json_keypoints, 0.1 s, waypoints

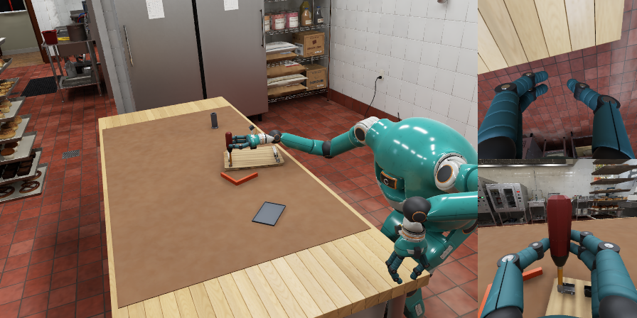R 622 -600 900, 100 -10 0, -10 -100 1, 24, tips 0 -18 144, 12 23 147, -12 23 148. L 410 399 831, 0 0 -100, -96 27 0, 29, tips 0 24 145, 12 -22 146, -12 -23 146. Base. Camera 1092 1041 1669, -26 -85 -45, -94 33 -7
{"right": {"points": [502.5, -588.0, 900.0, 624.1, -577.9, 899.4, 619.8, -621.5, 899.9], "thumb": [0.0, -17.9, 143.8], "index": [11.5, 23.3, 147.1], "middle": [-11.5, 22.5, 147.9]}, "left": {"points": [409.9, 399.3, 951.2, 386.5, 405.8, 831.1, 433.9, 392.4, 831.3], "thumb": [0.0, 23.9, 145.5], "index": [11.5, -22.3, 146.4], "middle": [-11.5, -22.7, 146.4]}, "base": [0.0, 0.0, 0.000]}

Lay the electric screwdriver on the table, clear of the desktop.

{"right": {"points": [502.5, -590.6, 897.4, 623.4, -586.7, 895.9, 620.7, -616.2, 896.2], "thumb": [0.0, 6.8, 132.5], "index": [11.5, -2.5, 136.4], "middle": [-11.5, -4.2, 136.2]}, "left": {"points": [410.4, 398.7, 951.4, 386.5, 405.1, 831.3, 434.6, 391.6, 831.5], "thumb": [0.0, 23.8, 145.5], "index": [11.5, -23.2, 146.3], "middle": [-11.5, -22.8, 146.4]}, "base": [0.0, -0.1, 0.000]}
